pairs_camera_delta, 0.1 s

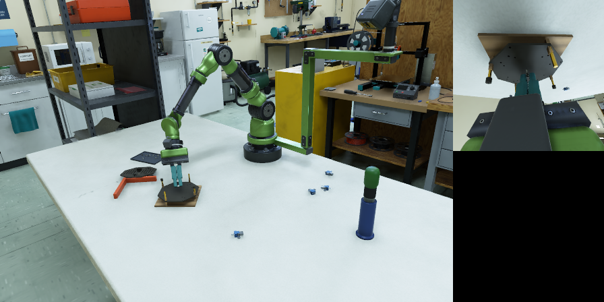R -173 115 1158, 14 98 -16, 99 -12 11, 6. Camera 590, -6 -92 -38

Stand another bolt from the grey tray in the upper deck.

position x=-1 y=-6 z=+0 rotation rx=-14.3 ry=+1.8 rz=-1.9 grip=-2
